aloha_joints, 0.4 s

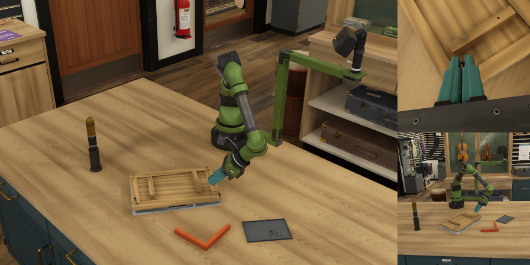R joints -34 38 25 101 -82 91 -62, 345 224 82, 37 -56 -74, -84 -54 -1, 6. Camera 1329 1145 1051, -61 -61 -50, -71 70 0
[-0.589, 0.669, 0.432, 1.765, -1.438, 1.580, -1.090, 0.06]

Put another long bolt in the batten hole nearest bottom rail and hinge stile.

[-0.583, 0.547, 0.388, 2.037, -1.635, 1.430, -1.016, 0.00]
